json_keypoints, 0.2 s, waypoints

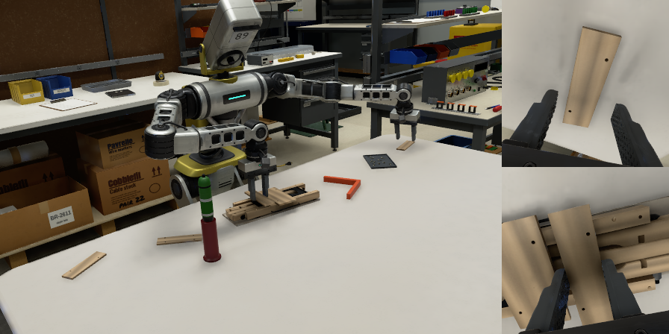R 348 -119 819, 0 0 -100, -16 -99 0, 34. L 312 729 801, -6 25 -97, -97 -25 0, 56. Base. Camera 1396 -961 1398, -74 58 -34, 63 77 -7
{"right": {"points": [348.2, -118.9, 938.6, 352.2, -92.3, 818.5, 343.3, -146.0, 818.6]}, "left": {"points": [319.3, 699.6, 917.1, 275.1, 719.8, 801.0, 348.4, 738.5, 801.0]}, "base": [0.0, 0.0, 0.000]}

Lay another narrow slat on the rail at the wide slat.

{"right": {"points": [348.5, -119.8, 935.8, 349.8, -109.6, 815.8, 346.5, -129.4, 815.8]}, "left": {"points": [319.7, 698.9, 917.0, 275.7, 719.1, 800.8, 349.1, 737.8, 800.9]}, "base": [-0.2, 0.0, 0.000]}
